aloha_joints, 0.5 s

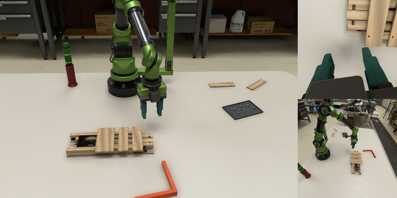R joints -3 17 18 114 -22 58 -5, 351 119 106, 0 0 -100, 25 -97 0, 49. Camera 1177 86 723, -83 2 -56, 3 100 0
[-0.058, 0.305, 0.308, 1.986, -0.388, 1.011, -0.089, 0.52]

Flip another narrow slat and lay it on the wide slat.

[-0.222, 0.173, 0.469, 2.114, -0.373, 1.024, -0.120, 0.52]
